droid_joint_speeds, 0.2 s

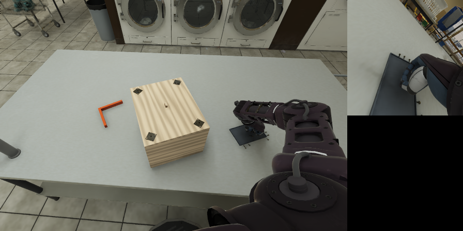R joints 46 63 -89 60 55 -67 132, 348 -564 11, 0 0 -100, -43 -90 0, 0, tips 15 33 90, 16 44 91, 6 38 55, -8 35 49, -18 34 45. Torso joints 730. Base. Head -26 51. Camera 119 -36 685, 56 -27 -78, -44 -90 0

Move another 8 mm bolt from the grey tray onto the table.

[0.00, 0.16, 0.00, 0.31, -0.05, -0.09, 0.13, 1.00, 0.000, 0.000, 0.000, 0.000, 0.000, 0.000, 0.000, 0.000, 0.000, 0.000, 0.000, 0.000, 0.000, 0.000, 0.000, 0.000, 0.000, 0.000, 0.00, 0.00, 0.00]
